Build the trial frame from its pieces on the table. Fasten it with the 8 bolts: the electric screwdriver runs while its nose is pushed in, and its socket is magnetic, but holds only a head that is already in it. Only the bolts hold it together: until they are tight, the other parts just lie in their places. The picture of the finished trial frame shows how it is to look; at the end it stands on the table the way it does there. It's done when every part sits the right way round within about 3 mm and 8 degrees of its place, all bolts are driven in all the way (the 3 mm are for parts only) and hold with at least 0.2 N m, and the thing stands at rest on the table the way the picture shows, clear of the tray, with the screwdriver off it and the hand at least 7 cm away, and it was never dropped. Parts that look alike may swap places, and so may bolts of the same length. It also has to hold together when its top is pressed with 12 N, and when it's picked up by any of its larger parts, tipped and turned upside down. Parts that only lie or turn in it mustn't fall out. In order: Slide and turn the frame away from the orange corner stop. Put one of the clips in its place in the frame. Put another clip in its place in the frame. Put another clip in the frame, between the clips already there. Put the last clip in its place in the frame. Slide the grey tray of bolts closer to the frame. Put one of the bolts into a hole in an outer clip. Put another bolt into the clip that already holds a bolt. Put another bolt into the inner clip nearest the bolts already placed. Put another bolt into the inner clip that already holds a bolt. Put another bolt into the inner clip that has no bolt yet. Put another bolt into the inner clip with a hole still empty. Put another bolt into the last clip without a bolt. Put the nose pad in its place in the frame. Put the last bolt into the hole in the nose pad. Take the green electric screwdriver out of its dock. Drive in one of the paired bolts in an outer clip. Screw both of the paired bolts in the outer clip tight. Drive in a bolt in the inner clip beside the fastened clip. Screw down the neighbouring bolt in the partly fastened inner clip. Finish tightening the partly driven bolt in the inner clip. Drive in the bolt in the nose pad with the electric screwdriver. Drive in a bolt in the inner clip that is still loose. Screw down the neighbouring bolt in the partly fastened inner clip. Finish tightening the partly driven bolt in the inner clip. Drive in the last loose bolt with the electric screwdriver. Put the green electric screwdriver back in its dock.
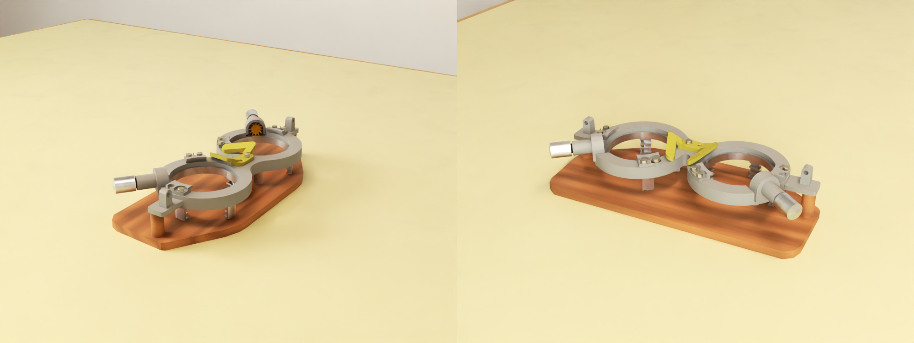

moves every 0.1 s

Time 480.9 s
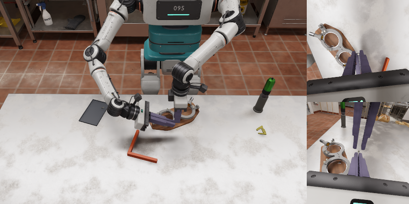C548 R527728422592540498498500400002e437688492 L530721422499600500500500400014e581636474

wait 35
L501500500
L501501499
L500503499
L500505500
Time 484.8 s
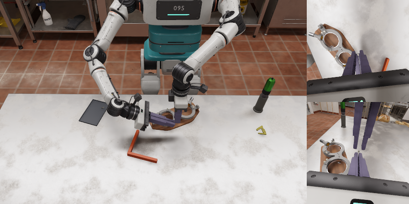C548 R527728422592540498498500400002e436688492 L530721422499600500500500400014e581637474

L500506500
L500505500
L500504500
hold
